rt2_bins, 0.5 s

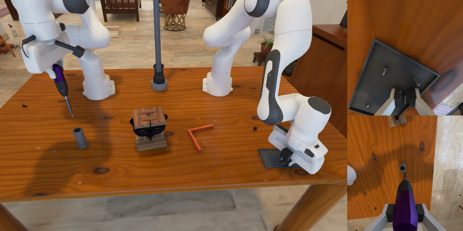R 480 -334 357, 5 1 -100, 99 -10 5, 32. L 628 505 16, -1 0 -100, 90 44 0, 12. Camera 1118 3 669, -78 6 -63, 7 100 1

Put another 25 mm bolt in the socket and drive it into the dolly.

0 128 127 128 128 128 128 180 128 128 128 128 128 128 218
